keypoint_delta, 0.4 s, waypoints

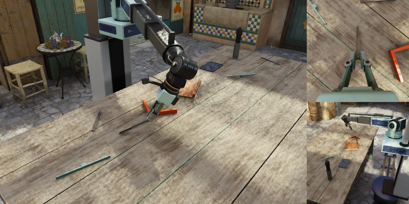R -11 520 805, -50 86 2, 3 0 100, 12. Base. Camera 610, 0 50 87, 100 0 0

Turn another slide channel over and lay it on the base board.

R434428501614532503613532494
